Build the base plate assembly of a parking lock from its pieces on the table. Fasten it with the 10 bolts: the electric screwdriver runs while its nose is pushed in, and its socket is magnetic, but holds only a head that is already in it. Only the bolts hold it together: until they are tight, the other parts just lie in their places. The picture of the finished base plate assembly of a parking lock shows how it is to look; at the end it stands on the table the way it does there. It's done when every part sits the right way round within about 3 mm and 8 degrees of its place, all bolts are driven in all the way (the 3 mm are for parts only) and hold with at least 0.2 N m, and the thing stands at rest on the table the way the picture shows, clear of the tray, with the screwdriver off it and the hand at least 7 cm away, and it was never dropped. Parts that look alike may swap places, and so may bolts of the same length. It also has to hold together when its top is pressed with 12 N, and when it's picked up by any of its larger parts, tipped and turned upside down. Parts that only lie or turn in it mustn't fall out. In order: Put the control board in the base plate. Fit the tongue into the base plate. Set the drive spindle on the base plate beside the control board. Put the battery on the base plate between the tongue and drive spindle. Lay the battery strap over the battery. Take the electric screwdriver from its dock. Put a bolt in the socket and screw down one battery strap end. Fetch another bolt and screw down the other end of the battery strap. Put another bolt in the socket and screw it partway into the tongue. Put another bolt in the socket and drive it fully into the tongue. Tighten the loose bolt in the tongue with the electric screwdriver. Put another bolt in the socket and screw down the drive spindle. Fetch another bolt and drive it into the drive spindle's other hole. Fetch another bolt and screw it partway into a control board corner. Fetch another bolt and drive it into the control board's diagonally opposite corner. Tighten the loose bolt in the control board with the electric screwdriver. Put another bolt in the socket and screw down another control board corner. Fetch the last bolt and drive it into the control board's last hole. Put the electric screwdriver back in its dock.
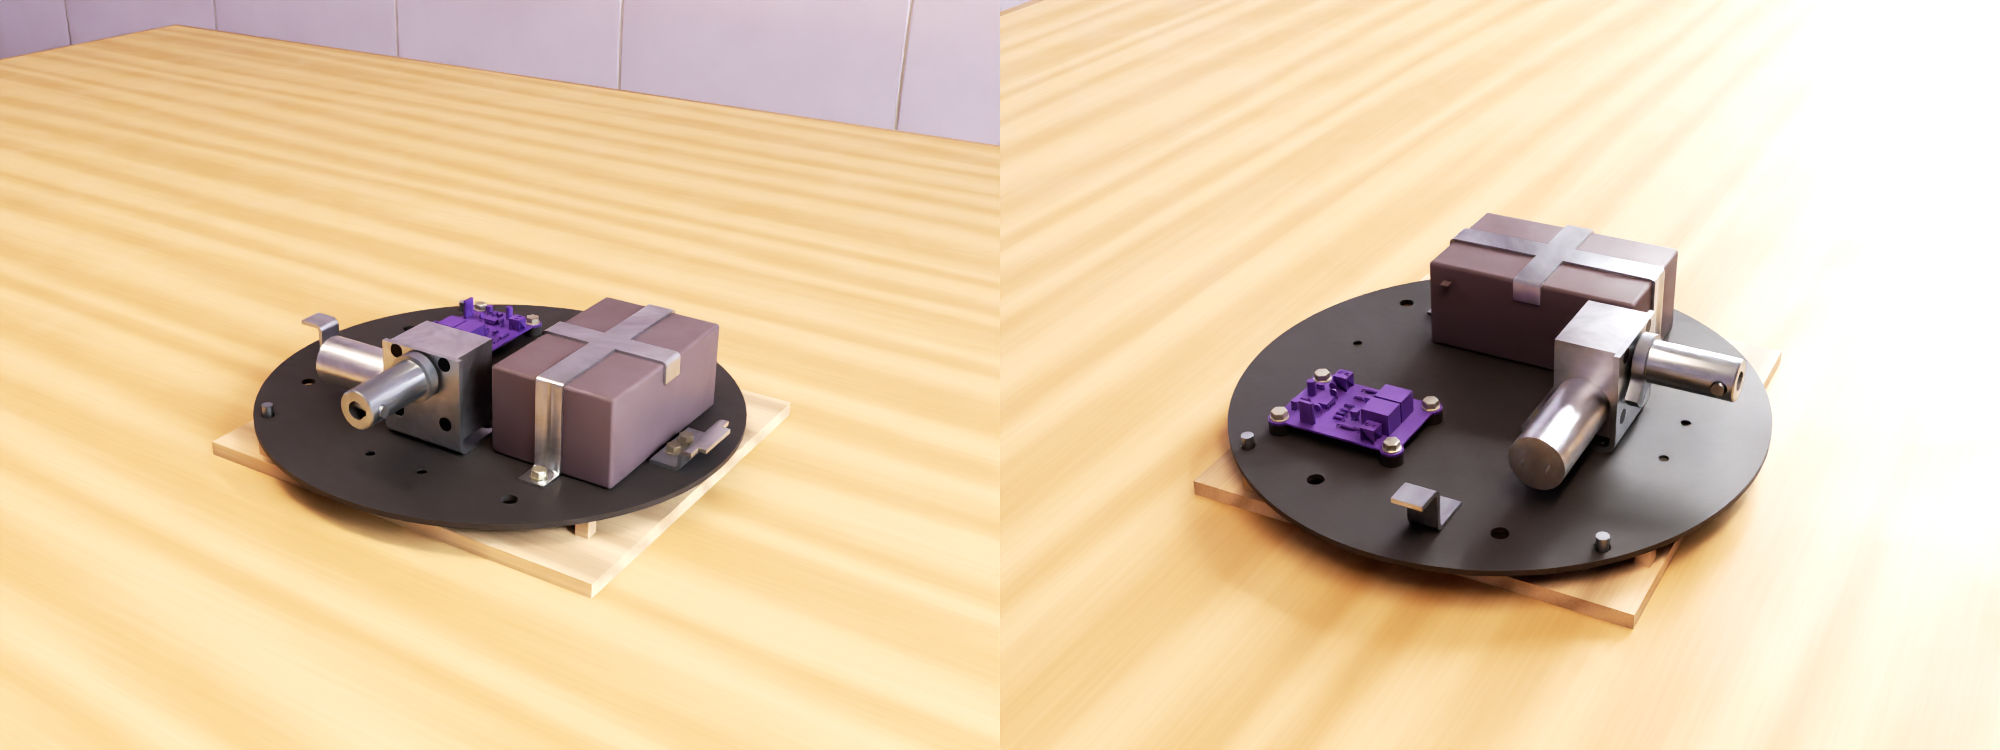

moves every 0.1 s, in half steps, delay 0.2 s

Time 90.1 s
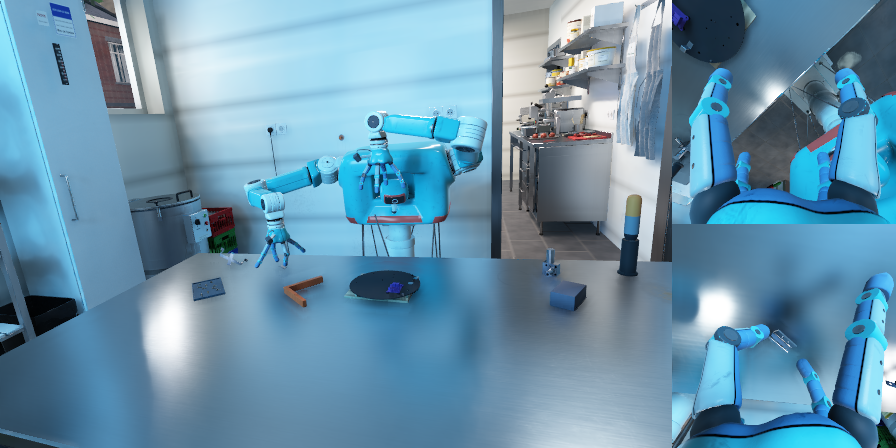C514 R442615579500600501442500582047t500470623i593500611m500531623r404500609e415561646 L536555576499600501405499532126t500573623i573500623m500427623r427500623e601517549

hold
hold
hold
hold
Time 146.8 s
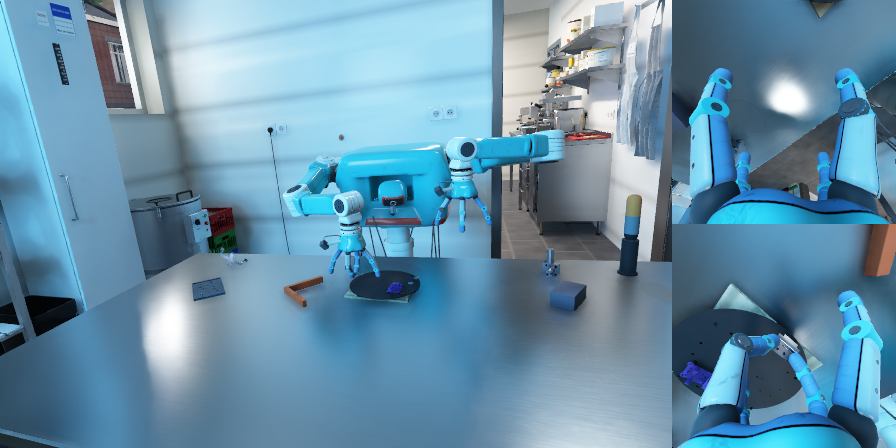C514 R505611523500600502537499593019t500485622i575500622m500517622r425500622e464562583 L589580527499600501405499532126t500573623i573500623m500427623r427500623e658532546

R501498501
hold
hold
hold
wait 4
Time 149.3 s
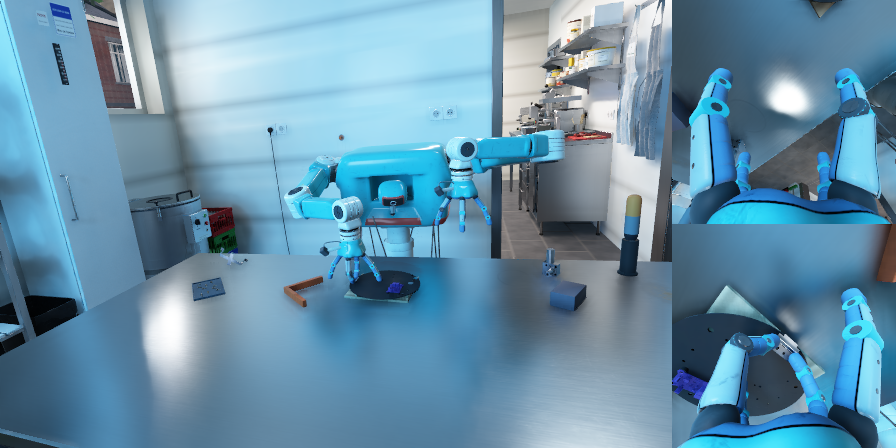C514 R505614523501600503535497594019t500485622i581500620m500517623r420500620e465563583 L589580527499600501405499532126t500573623i573500623m500427623r427500623e658532546

Ri503500498r497500498
Rt500502499i503500498r497500498
Ri502500499
Ri501500499r498500499
Ri501500499
hold
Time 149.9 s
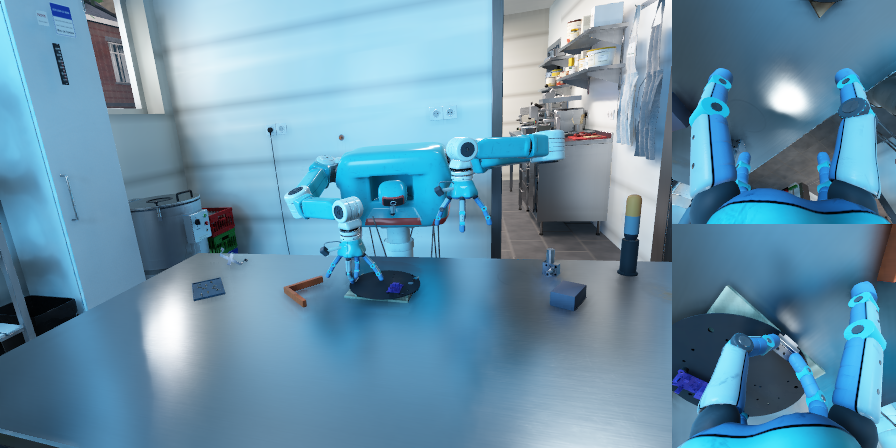C514 R505615523501600503535497594019t500485622i586500616m500518623r414500616e465563583 L589580527499600501405499532126t500573623i573500623m500427623r427500623e658532546

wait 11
Rr499500500
Rt500500499i503500498m500498499r497500498
Rt500496500i507500495m500501500r493500495
Rt500494501i509500493m500504501r492500493
Rt500494502m500505501r491500493
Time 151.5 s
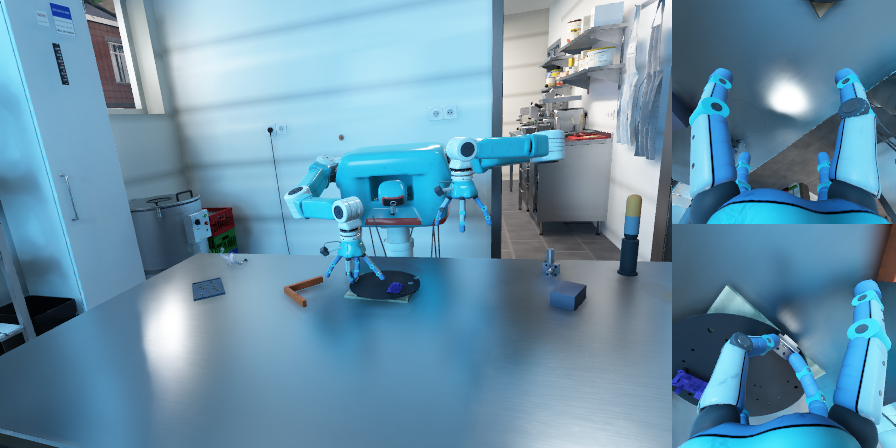C514 R505615523501600503535497594020t500484622i590500613m500518622r411500615e465563583 L589580527499600501405499532126t500573623i573500623m500427623r427500623e658532546

Rt500494502i505500496m500504501r494500495
Rt500492501m500504500r497500497
Rt500492501i501500499m500504500r499500499
Rt500492501m500503500r499500499
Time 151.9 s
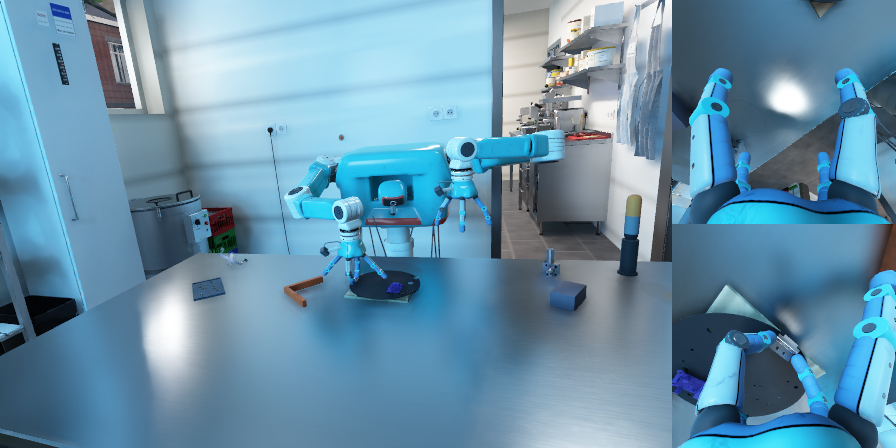C514 R505615523501600503535497594032t500477623i597500608m500522623r405500609e465563583 L589580527499600501405499532126t500573623i573500623m500427623r427500623e658532546

hold
Rt500494500m500503500
Rm500502500
R499496501
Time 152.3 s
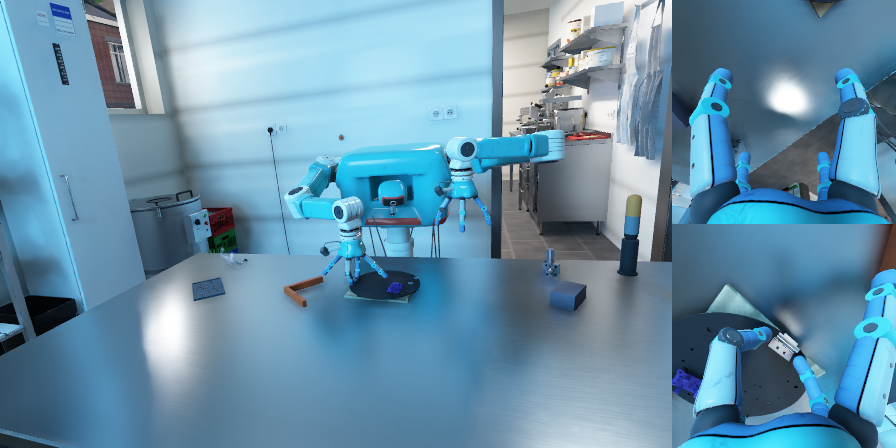C514 R505615523501600503535497594039t500473623i596500608m500525623r404500609e465563583 L589580527499600501405499532126t500573623i573500623m500427623r427500623e658532546

R499486501t500497501
R500474500t500497501m500502500
R501464501t500502500
R501456501t500502500m500502500e501486496
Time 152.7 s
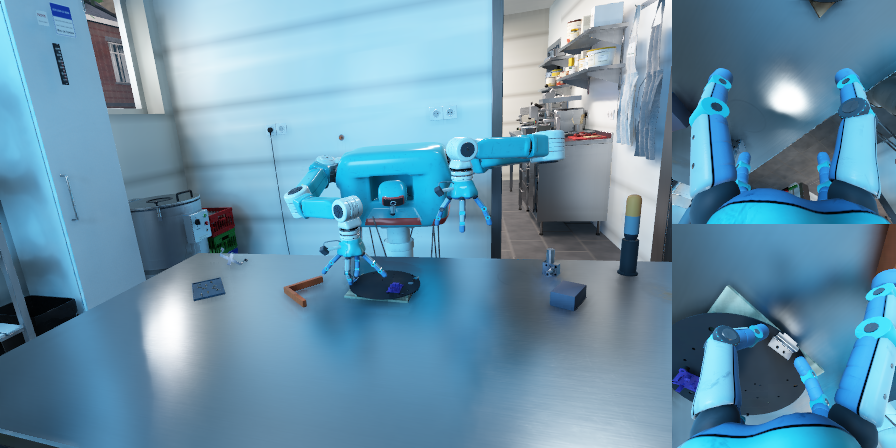C514 R505611523501600503535497594046t500468624i596500608m500527623r404500609e464562583 L589580527499600501405499532126t500573623i573500623m500427623r427500623e658532546

R501450501m500502500
R501450501
R500460503
R500472503
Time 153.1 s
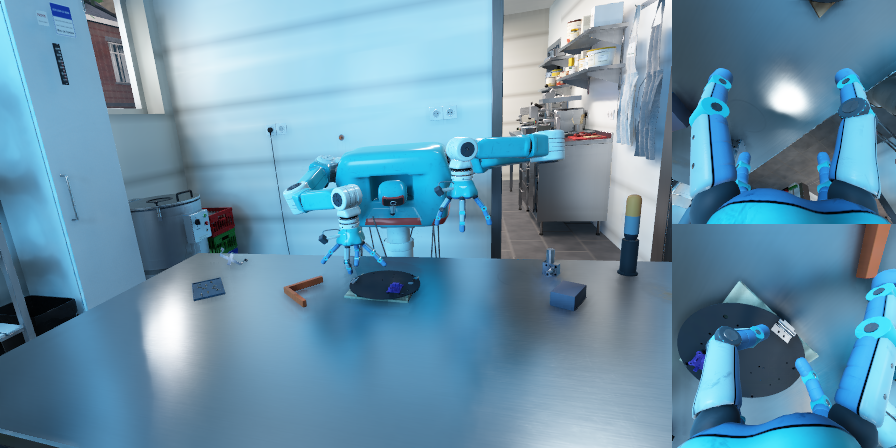C514 R505603523501600503535497594045t500470623i596500608m500529623r404500609e464558582 L589580527499600501405499532126t500573623i573500623m500427623r427500623e658532546

R500484500
hold
hold
hold
